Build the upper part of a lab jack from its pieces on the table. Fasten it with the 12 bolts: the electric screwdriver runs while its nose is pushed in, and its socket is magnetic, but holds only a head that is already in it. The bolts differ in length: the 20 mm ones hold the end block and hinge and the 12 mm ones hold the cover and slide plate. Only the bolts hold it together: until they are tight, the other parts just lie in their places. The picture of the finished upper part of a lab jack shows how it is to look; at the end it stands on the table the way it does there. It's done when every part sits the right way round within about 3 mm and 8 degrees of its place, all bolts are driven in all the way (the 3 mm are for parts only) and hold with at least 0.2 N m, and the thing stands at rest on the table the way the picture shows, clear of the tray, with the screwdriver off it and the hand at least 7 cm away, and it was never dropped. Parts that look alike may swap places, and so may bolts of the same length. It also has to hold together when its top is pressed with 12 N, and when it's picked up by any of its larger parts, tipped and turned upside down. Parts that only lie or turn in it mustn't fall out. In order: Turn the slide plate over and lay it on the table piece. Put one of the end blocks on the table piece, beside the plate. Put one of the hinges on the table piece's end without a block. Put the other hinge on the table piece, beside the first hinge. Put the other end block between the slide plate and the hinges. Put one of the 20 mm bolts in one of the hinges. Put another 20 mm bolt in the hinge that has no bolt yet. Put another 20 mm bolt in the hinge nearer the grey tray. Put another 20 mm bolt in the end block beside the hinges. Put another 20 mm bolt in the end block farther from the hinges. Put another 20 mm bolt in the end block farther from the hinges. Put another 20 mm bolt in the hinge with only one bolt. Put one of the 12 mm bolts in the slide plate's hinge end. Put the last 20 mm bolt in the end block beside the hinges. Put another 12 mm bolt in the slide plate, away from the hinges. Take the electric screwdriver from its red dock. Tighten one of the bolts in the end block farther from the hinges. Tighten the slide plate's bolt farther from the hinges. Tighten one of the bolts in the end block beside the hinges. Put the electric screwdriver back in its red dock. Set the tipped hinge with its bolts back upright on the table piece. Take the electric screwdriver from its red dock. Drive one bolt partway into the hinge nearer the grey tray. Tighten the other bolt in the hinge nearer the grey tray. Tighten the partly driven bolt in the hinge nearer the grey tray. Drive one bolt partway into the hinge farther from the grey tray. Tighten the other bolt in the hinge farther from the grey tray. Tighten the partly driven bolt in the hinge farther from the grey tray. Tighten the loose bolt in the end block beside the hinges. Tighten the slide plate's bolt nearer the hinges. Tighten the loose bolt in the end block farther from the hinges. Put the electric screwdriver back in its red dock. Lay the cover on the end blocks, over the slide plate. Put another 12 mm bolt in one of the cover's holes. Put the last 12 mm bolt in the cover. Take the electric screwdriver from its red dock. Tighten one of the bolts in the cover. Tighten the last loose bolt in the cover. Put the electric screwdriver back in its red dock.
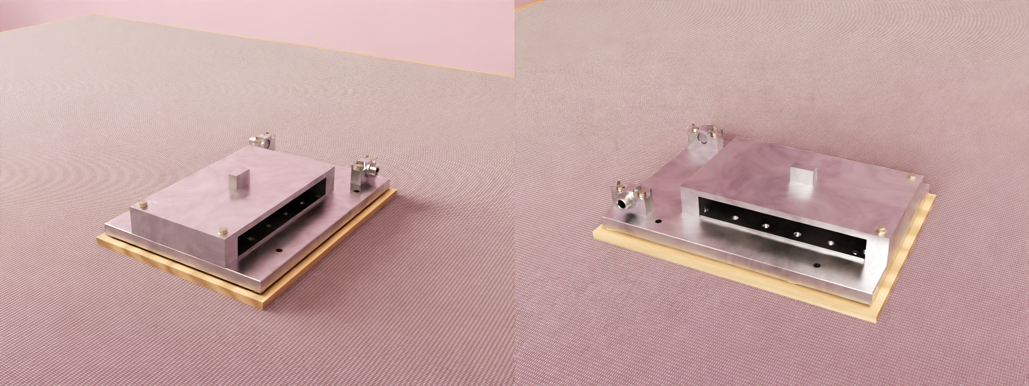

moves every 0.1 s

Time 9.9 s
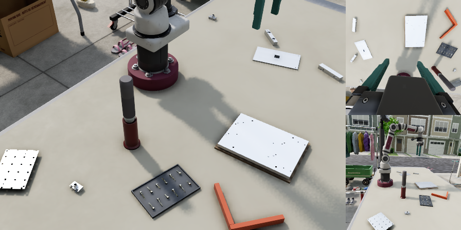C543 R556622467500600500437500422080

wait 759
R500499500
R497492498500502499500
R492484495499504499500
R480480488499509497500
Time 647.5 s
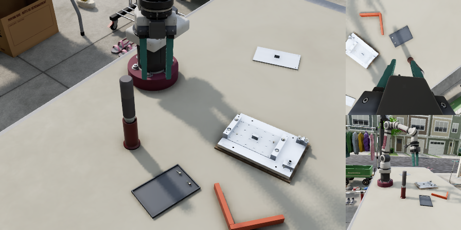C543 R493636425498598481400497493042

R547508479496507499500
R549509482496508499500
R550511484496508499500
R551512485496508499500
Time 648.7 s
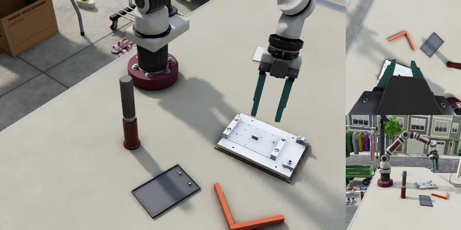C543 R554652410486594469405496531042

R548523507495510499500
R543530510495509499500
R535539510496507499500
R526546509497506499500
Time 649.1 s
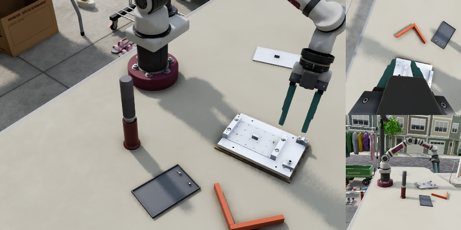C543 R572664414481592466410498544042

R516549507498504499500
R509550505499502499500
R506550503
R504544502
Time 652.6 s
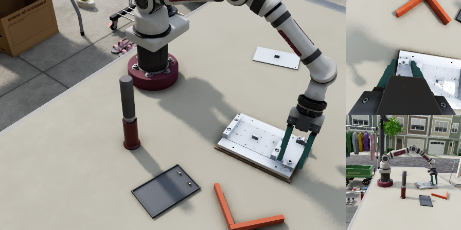C543 R577698416480591464412500548042

hold
R500500500501500500460
R500500500501500500460
R499500500500500500460
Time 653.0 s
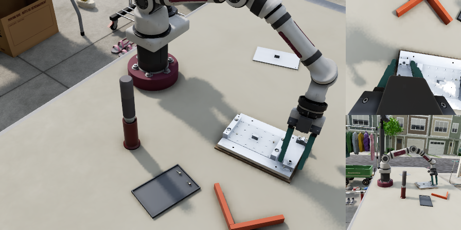C543 R577698416480591465412500548033

R500500500500500500467
hold
hold
hold
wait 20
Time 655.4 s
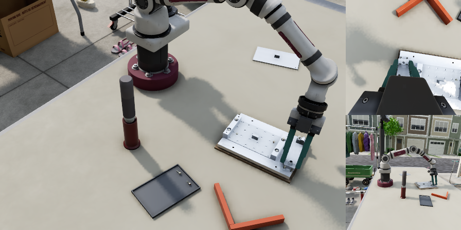C543 R577698416480591465412500548029

hold
hold
hold
hold
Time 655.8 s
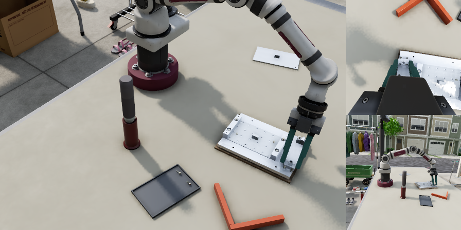C543 R577698416480591465412500548029

hold
hold
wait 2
R499498500
R498494499501501498500
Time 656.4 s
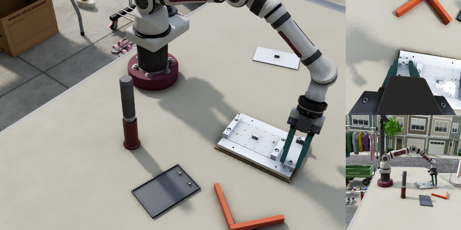C543 R577698416481592465412500548029

R496491498504503494500
R492493495508507488500
R487496492512510483500
R485498490514512479500
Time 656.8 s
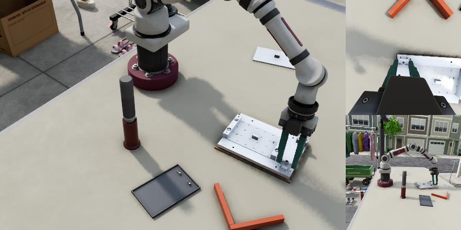C543 R573695413496598478419509558029

R484498489515512478500
R484499488516512477500
R485500488516513477500
R486500489515513477500
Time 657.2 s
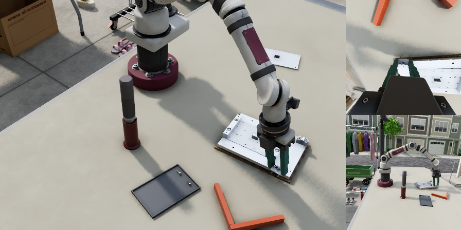C543 R567695409526597499436518575029

R486501489515513477500
R485501489515513477500
R485501488515512477500
R485502489515512477500
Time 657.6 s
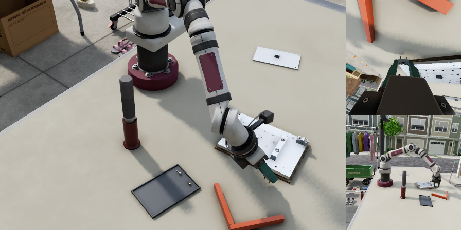C543 R561695404557582511457518588029

R485502489515513477500
R485503489515513477500
R485504489515512478500
R486505490514512479500
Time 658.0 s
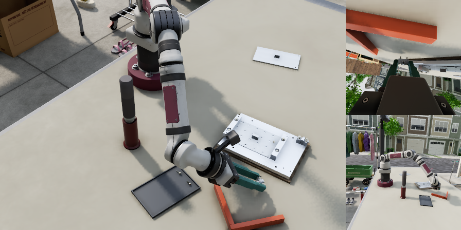C543 R555696399582556514478507597029

R488506492512510482500
R492508495508507487500
R496508497504504493500
R498505499502502497500
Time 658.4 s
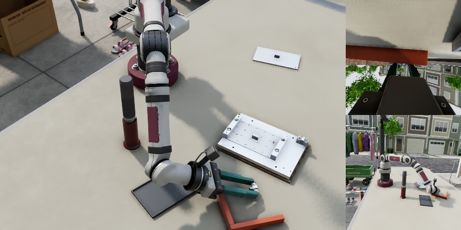C543 R552699397591541511488500599029

hold
R500500500
hold
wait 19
R500501500
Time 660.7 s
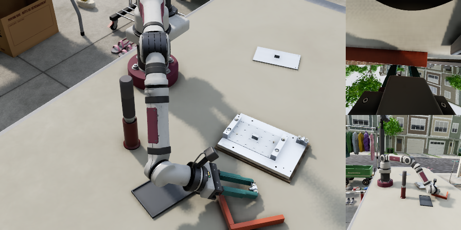C543 R552699397591540511488500599029

R501503500
R501505501
R501505501
R500505500500500500517
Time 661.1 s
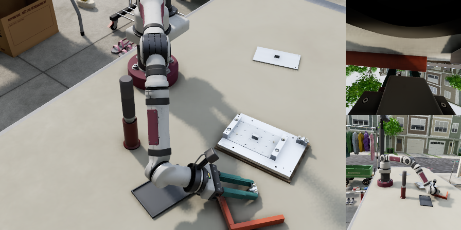C543 R552701397591540511488500599029

R500503500
hold
hold
R500498500
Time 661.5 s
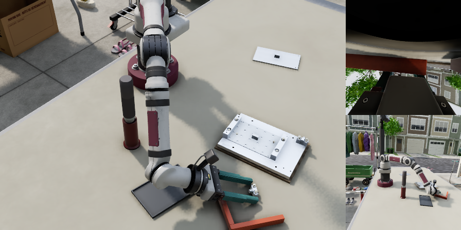C543 R552702397591540511488500599046

R500493500499501501500
R500490500499501504500
R499492499499500512500
R499495499498499520500
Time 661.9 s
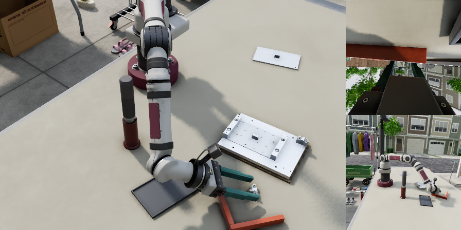C543 R552699397588547510489500599046

R500497500498499525500
R500498500497500527500
R499498500497500528500
R500498500497500528500
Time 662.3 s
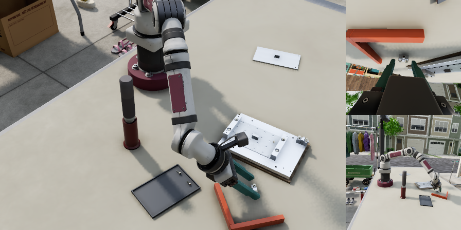C543 R552698397564576508488499599046

R500500499497500528500
R500501499497500527500
R500501500497500526500
R501501500497500524500
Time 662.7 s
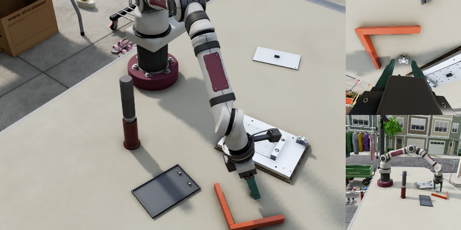C543 R552698397530595504488499599046

R500502500498500519500
R500503499498501513500
R500503500499500507500
hold
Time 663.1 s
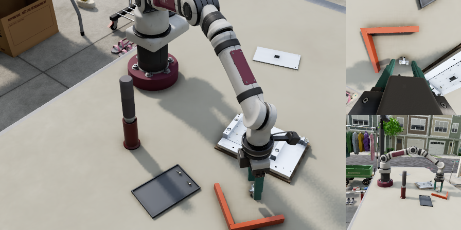C543 R552699397510599502489500599046

hold
hold
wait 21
R500504500
R501508500
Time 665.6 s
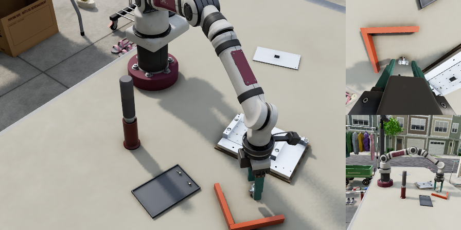C543 R552700397510599502488500599046

R501510500
R501509501
R501505501
hold
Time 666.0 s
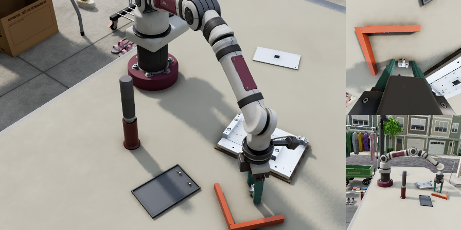C543 R552703397510599502488500599046

hold
R500500500500500500460
R500500500500500500460
R500500500500500500460
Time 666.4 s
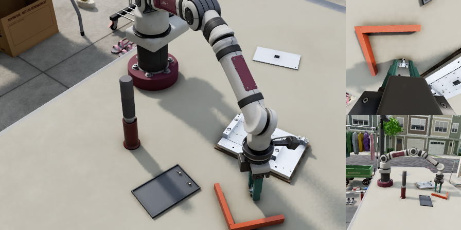C543 R552703397510599502488500599029

R500500500500500500490
R500500500500500500490
R500500500500500500490
hold
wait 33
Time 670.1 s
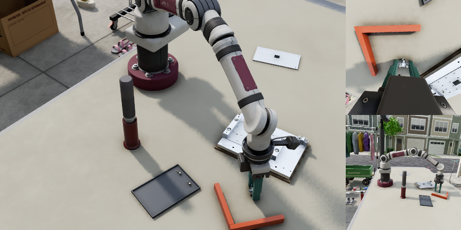C543 R552703397510599502488500599029

R500498500
R500493500
R502487501500497500500
R508484505500491500500
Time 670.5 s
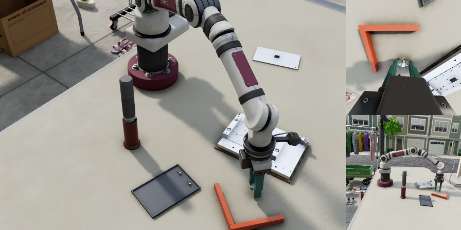C543 R553701398510599502487500599029

R515484510500484500500
R521488514501478500500
R524492515501474500500
R526495517501472500500
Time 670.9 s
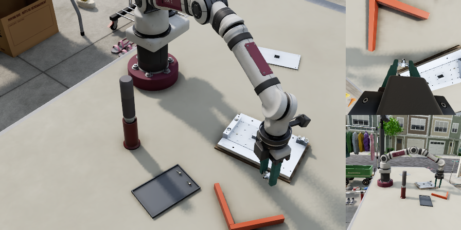C543 R562695404509599505454499589029

R526496518500472500500
R526497518500472500500
R525499517501473500500
R522501515501477500500
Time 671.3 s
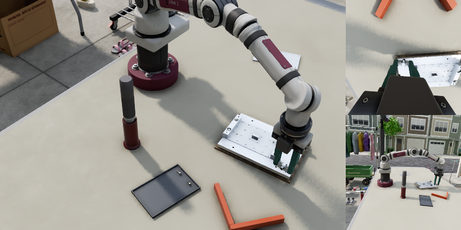C543 R571694410506599508426499567029

R516504511500482500500
R508507506500490499500
R502508502
R500505500
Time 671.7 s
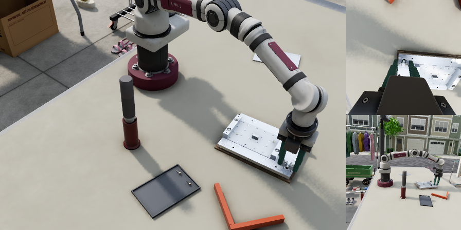C543 R575697413505599509416499553029

hold
hold
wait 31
R500501500
R501502500
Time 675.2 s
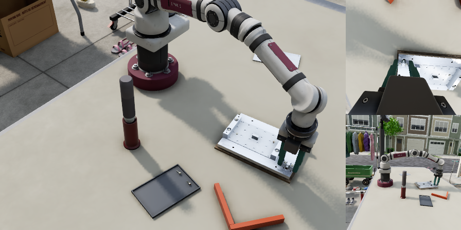C543 R575697413505599509416499554029

R501504500
R501505500
R500504500
R500503500
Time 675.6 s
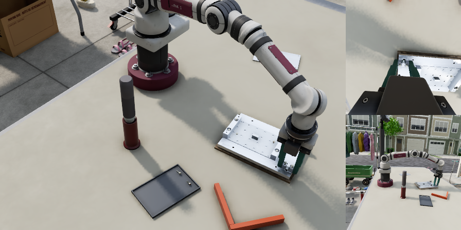C543 R575699413505599509416499554029

hold
hold
hold
hold
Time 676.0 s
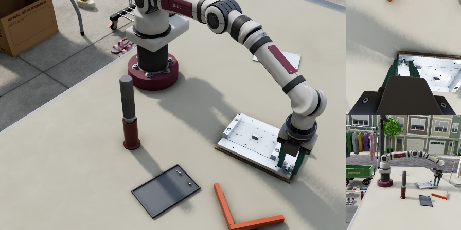C543 R575699413505599509416499554029

hold
hold
hold
hold
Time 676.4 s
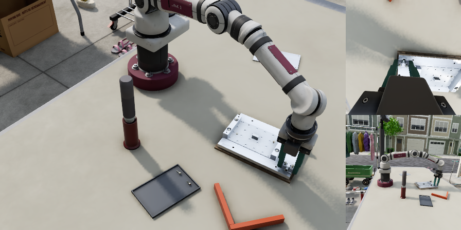C543 R575699413505599509416499554029

hold
hold
hold
hold
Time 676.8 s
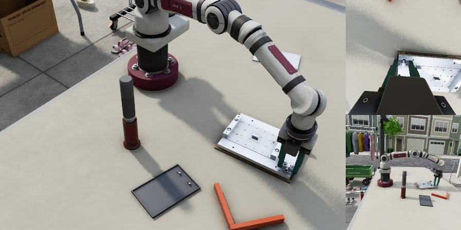C543 R575699413505599509416499554029

hold
hold
hold
hold
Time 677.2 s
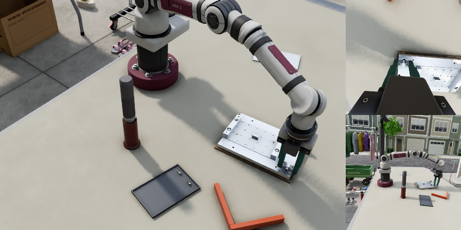C543 R575699413505599509416499554029

hold
hold
hold
hold
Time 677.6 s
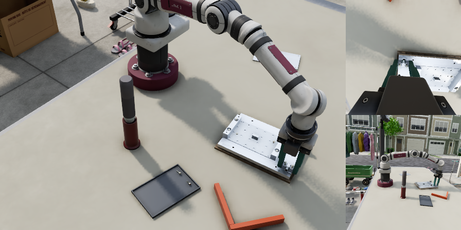C543 R575699413505599509416499554029

hold
hold
hold
hold
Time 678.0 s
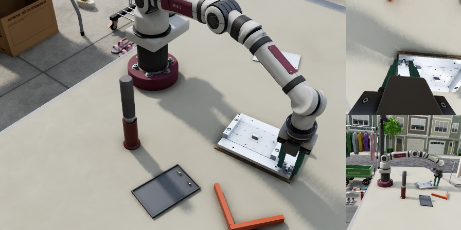C543 R575699413505599509416499554029

hold
hold
hold
hold
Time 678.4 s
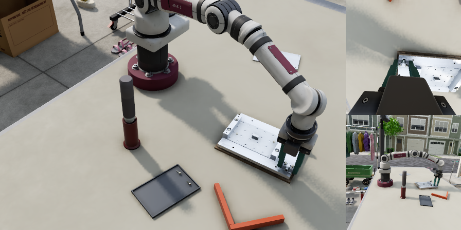C543 R575699413505599509416499554029

hold
hold
hold
hold
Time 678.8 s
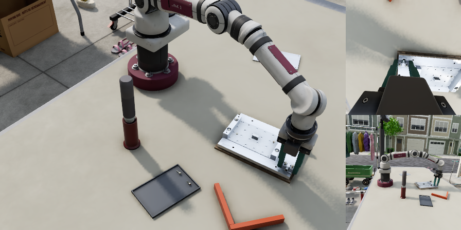C543 R575699413505599509416499554029

hold
hold
hold
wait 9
R500501500500500500515
